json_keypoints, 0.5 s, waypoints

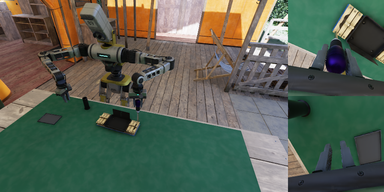R 401 -200 132, 0 0 -100, 100 2 0, 20. L 358 373 196, 0 0 -100, 31 -95 0, 35. Base. Camera 1111 638 852, -78 -23 -59, -30 95 2
{"right": {"points": [401.1, -199.8, 252.5, 381.2, -200.0, 132.5, 420.9, -199.0, 132.5]}, "left": {"points": [357.9, 372.7, 316.4, 366.5, 346.7, 196.4, 349.7, 398.7, 196.4]}, "base": [0.0, 0.0, 0.000]}

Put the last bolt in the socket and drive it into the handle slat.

{"right": {"points": [401.4, -200.0, 252.5, 381.1, -200.2, 132.6, 420.8, -199.1, 132.4]}, "left": {"points": [358.2, 375.1, 314.4, 361.2, 365.4, 194.4, 355.0, 384.4, 194.4]}, "base": [-0.2, 0.0, 0.000]}
